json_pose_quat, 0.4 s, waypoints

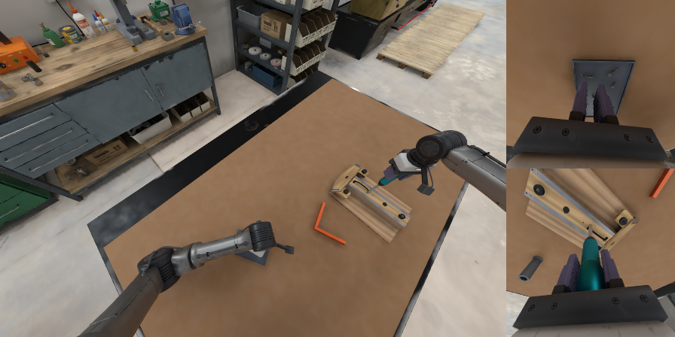R 517 -514 221, 1 0 -100, 0 100 0, 34. L 306 -28 42, 0 0 -100, -88 47 0, 14. Base. Head 0 60. Camera 227 0 765, 50 0 -87, 0 -100 0
{"right": {"position": [0.517, -0.514, 0.221], "rotation": [0.004, -0.002, 1.000, -0.002], "gripper": 0.034}, "left": {"position": [0.306, -0.028, 0.042], "rotation": [0.000, 0.513, -0.858, 0.000], "gripper": 0.014}, "base": [0.000, 0.000, 0.000], "head": [0.001, 1.046]}

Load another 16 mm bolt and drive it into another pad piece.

{"right": {"position": [0.517, -0.500, 0.225], "rotation": [0.010, -0.003, 0.999, -0.043], "gripper": 0.000}, "left": {"position": [0.306, -0.027, 0.042]}}
